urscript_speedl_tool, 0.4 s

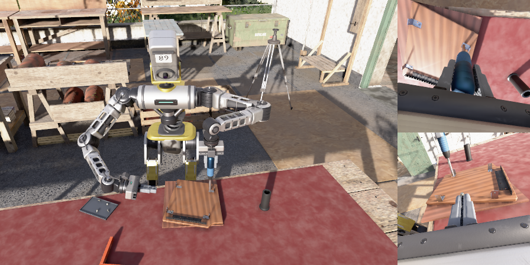R -205 925 965, 98 19 3, 3 0 -100, 2. L 58 823 1024, 1 100 1, 100 -1 3, 32. Base. Camera 1005, 0 53 85, 100 0 0

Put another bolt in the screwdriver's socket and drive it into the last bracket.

speedl(in_tool([0.000, 0.000, 0.000, 0.00, 0.00, 0.00]), a=5) # right
rq_move(255) # right
speedl(in_tool([0.000, -0.001, 0.002, 0.00, 0.00, 0.00]), a=5) # left
rq_move(203) # left
set_base([0.000, 0.000, 0.000])
